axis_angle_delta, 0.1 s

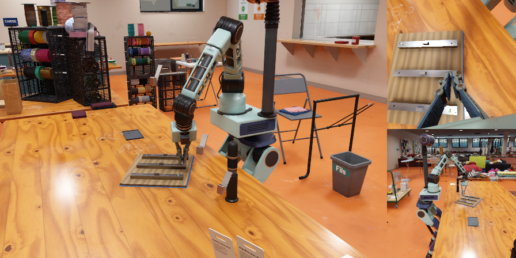R 382 188 62, -11 -39 -91, -97 26 0, 6. Base. Camera 881 1400 620, -39 -86 -31, -91 42 -2

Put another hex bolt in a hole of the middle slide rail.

position: 0.1 0.0 -0.2; rotation: 0.98 -0.20 -0.09 0.2; gripper: 0.6
base: 0.0 0.0 0.0
